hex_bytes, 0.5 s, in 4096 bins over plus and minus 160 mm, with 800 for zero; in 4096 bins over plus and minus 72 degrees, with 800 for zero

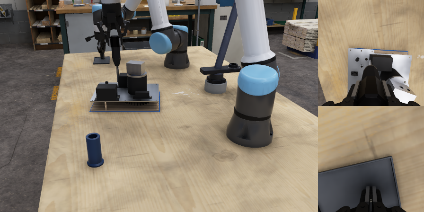R -352 481 1820, 0 100 0, 8 0 100, 2. L -182 266 1236, 4 100 1, 100 -4 6, 34. Camera 510, 0 41 91, 100 0 0

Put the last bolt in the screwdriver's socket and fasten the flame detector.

8017FF80B800800800FFF7FF7FF829800800800B82
